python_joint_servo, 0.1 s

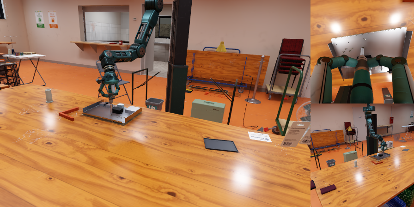R joints -45 22 70 38 -77 110, 351 362 126, -1 0 -100, 37 -93 0, 24, tips 0 -21 135, 18 10 134, -17 10 134. Torso joints 815. Base. Camera 231 1474 494, -12 -93 -34, -99 11 5
arm.servo_j([-0.782, 0.376, 1.221, 0.655, -1.339, 1.912])
arm.gripper.move(0.024)
arm.move_thumb(0.000, -0.021, 0.135)
arm.move_index(0.018, 0.010, 0.134)
arm.move_middle(-0.017, 0.010, 0.134)
torso.move(0.815)
base.move(0.000, 0.000, 0.000)

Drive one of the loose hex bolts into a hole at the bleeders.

arm.servo_j([-0.761, 0.356, 1.325, 0.650, -1.418, 1.948])
arm.gripper.move(0.010)
arm.move_thumb(0.000, -0.009, 0.126)
arm.move_index(0.004, -0.007, 0.119)
arm.move_middle(-0.008, 0.007, 0.128)
